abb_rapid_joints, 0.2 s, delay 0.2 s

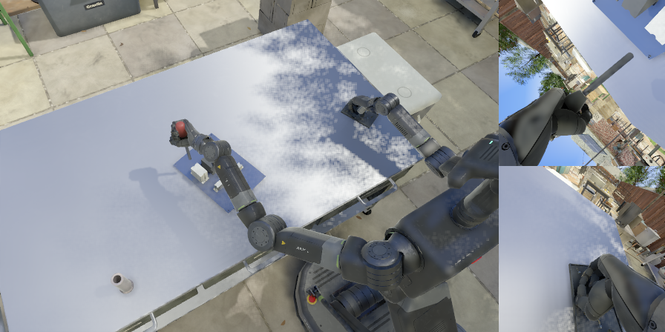R joints 38 26 -19 76 24 -63 21, 628 -305 -2, 6 8 -100, 99 -14 5, 0, tips 17 38 106, 19 51 107, 7 43 69, -10 40 61, -21 39 55. L joints 62 32 -27 54 2 -36 -55, 756 517 224, 49 86 -16, -83 52 22, 0, tips 35 -62 103, 20 -36 71, 5 -34 71, -9 -30 67, -21 -29 65. Torso joints 257. Base. Camera 28 654 1244, 41 -28 -87, -50 -86 4
T_ROB_R: MoveAbsJ [38.0,26.1,-18.6,75.6,23.8,-63.2,20.8], vmax, fine, tool0;
T_ROB_R: g_MoveTo 0.0;
T_ROB_R: Set_thumb [17.5,38.5,105.5];
T_ROB_R: Set_index [19.2,51.2,107.3];
T_ROB_R: Set_middle [6.6,43.2,68.8];
T_ROB_R: Set_ring [-9.6,40.3,61.0];
T_ROB_R: Set_little [-20.6,39.1,55.4];
T_ROB_L: MoveAbsJ [61.6,32.4,-27.3,54.1,2.1,-36.3,-54.9], vmax, fine, tool0;
T_ROB_L: g_MoveTo 0.0;
T_ROB_L: Set_thumb [35.4,-62.2,103.4];
T_ROB_L: Set_index [19.7,-35.5,71.1];
T_ROB_L: Set_middle [5.4,-34.2,70.8];
T_ROB_L: Set_ring [-9.1,-29.7,67.2];
T_ROB_L: Set_little [-21.3,-28.6,65.3];
Set_torso [256.8];
Set_base [0.0,0.0,0.0];

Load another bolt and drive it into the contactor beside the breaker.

T_ROB_R: MoveAbsJ [37.7,25.0,-16.1,76.9,23.1,-65.1,18.8], vmax, fine, tool0;
T_ROB_R: Set_thumb [17.7,42.2,104.3];
T_ROB_R: Set_index [20.1,47.9,105.8];
T_ROB_R: Set_middle [6.7,43.3,64.0];
T_ROB_R: Set_ring [-9.6,41.3,57.2];
T_ROB_R: Set_little [-20.6,39.7,52.5];
T_ROB_L: MoveAbsJ [61.6,32.4,-27.3,54.2,2.5,-36.6,-55.1], vmax, fine, tool0;
T_ROB_L: Set_thumb [34.0,-65.3,102.2];
T_ROB_L: Set_index [20.6,-43.3,56.9];
T_ROB_L: Set_middle [4.9,-45.2,55.8];
T_ROB_L: Set_ring [-9.1,-39.7,51.2];
T_ROB_L: Set_little [-22.3,-40.6,46.3];
Set_base [0.0,-0.1,0.0];
